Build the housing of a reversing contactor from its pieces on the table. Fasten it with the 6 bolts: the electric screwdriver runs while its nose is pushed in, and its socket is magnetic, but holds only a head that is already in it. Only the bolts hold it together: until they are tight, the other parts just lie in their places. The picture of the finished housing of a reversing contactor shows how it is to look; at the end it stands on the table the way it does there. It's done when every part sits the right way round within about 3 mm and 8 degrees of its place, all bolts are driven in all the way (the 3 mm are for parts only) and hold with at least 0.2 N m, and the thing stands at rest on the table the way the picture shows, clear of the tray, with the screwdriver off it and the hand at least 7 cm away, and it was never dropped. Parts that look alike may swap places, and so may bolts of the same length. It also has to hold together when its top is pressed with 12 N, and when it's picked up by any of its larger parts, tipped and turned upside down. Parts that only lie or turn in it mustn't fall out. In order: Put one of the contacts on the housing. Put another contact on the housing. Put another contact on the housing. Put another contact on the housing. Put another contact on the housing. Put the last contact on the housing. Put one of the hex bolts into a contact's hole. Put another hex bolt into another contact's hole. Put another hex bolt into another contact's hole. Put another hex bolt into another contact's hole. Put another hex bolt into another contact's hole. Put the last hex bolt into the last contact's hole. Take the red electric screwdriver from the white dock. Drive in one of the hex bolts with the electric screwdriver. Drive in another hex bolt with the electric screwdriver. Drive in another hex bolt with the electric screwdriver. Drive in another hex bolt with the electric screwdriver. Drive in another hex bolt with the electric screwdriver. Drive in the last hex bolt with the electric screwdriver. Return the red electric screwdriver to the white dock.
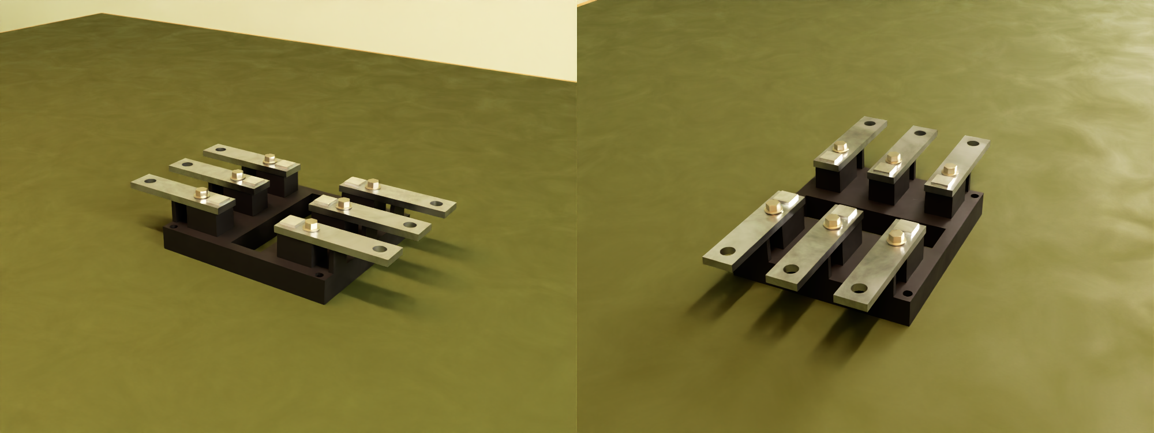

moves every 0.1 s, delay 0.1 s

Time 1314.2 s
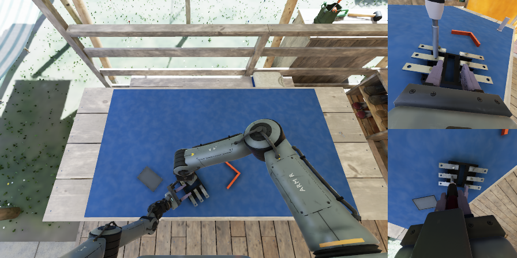C569 R491713267500600500577500436027e549600280 L490751251579536550554499416045e424649209 E500568

R500505500
hold
R501504499
R501505499
R501506500
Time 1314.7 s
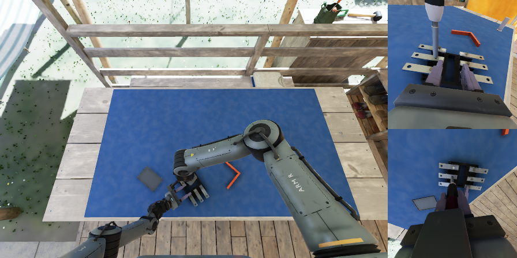C569 R491714267500600501577500436027e548600279 L490751251579536550554498416045e424649209 E500568

hold
hold
R501506499
hold
hold
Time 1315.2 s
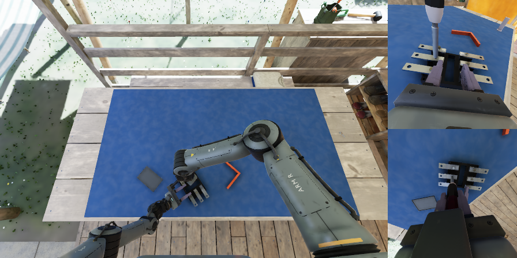C569 R490715267500600501577500436027e548600279 L490751251579536549554498416045e424649209 E500568

R501506500
hold
R501506499
R501506499
hold
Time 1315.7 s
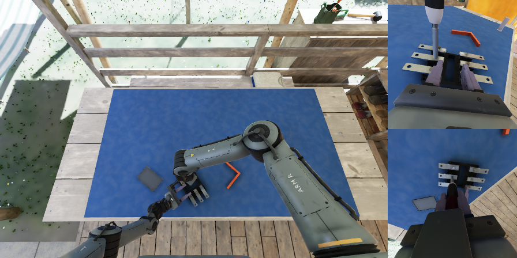C569 R490715267500600501577500436027e548601279 L490751251579536549554498416045e424649209 E500568

R501506500
hold
R501506499
R501506499
hold
